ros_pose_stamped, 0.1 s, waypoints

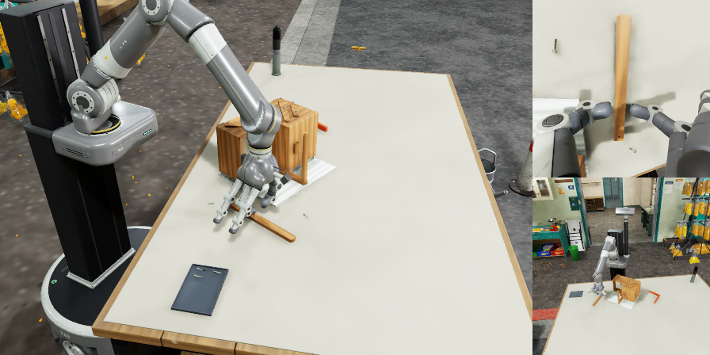R 633 -2 41, -1 -5 -100, -25 -97 5, 27, tips 0 -26 158, 30 125 157, 0 24 160, -30 125 156. Base. Camera 1168 -934 855, -40 73 -55, 88 48 0
pose: {position: {x: 0.6325, y: -0.0020, z: 0.0409}, orientation: {x: 0.991, y: -0.127, z: -0.002, w: 0.027}}
gripper: {position: 0.0266}
thumb: {thumb_x: 0.0000, thumb_y: -0.0261, thumb_z: 0.1578}
index: {index_x: 0.0303, index_y: 0.1247, index_z: 0.1568}
middle: {middle_x: 0.0000, middle_y: 0.0238, middle_z: 0.1603}
ring: {ring_x: -0.0303, ring_y: 0.1251, ring_z: 0.1565}
base: {forward: 0.0000, left: 0.0000, turn_left: 0.000}

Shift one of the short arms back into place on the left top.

pose: {position: {x: 0.6316, y: -0.0003, z: 0.0489}, orientation: {x: 0.992, y: -0.126, z: -0.001, w: 0.025}}
gripper: {position: 0.0264}
thumb: {thumb_x: 0.0000, thumb_y: -0.0260, thumb_z: 0.1579}
index: {index_x: 0.0303, index_y: 0.1232, index_z: 0.1577}
middle: {middle_x: 0.0000, middle_y: 0.0239, middle_z: 0.1602}
ring: {ring_x: -0.0303, ring_y: 0.1251, ring_z: 0.1564}
